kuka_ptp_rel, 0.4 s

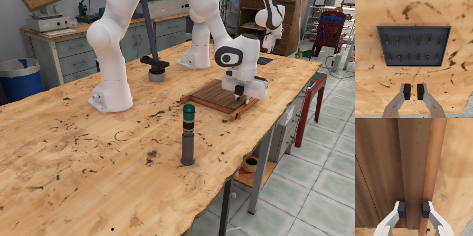R joints 31 32 2 122 3 26 -58, 543 -52 47, 0 4 -100, 100 -4 0, 26. L joints -17 18 -23 141 18 24 -60, 406 685 84, 0 0 -100, 8 100 0, 10. Camera 935 -1072 560, -51 70 -50, 80 59 0

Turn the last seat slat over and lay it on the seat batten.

R: PTP_REL {A1 -0.13, A2 -0.02, A3 -0.02, A4 0.07, A5 -0.02, A6 -0.03, A7 -0.13}
R: GRIP(40.4)
